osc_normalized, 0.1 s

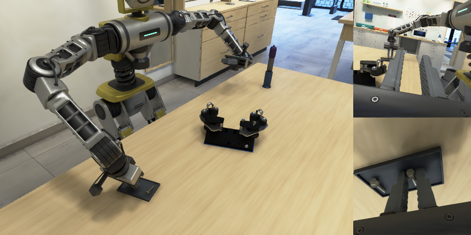R 411 -404 19, -9 41 -91, -98 -22 0, 13. L 299 312 205, 0 -96 26, -100 -1 -4, 24. Base. Camera 919 -796 638, -55 66 -51, 77 64 0

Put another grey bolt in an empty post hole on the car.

[0.004, -0.004, 0.012, 0.000, 0.000, 0.000, 0.99, 0.000, 0.000, 0.000, 0.000, 0.000, 0.000, 0.57, 0.000, 0.000, 0.000]
